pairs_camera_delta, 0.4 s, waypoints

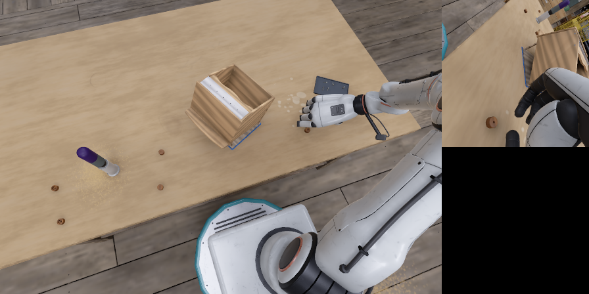R 356 -102 892, -9 -1 100, -98 16 -9, 14, tips 24 42 155, 25 91 157, 9 62 105, -14 57 94, -30 56 85. Base. Camera 838, 3 -35 -94

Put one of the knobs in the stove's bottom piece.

position x=-2 y=+2 z=+9 rotation rx=-1.2 ry=-0.4 rz=-1.7 grip=-1 thumb thumb_x=+0 thumb_y=+0 thumb_z=+0 index index_x=+0 index_y=+0 index_z=+0 middle middle_x=+0 middle_y=+0 middle_z=+0 little little_x=+1 little_y=+0 little_z=+0 | base forward=+0 left=+0 turn_left=+0.0
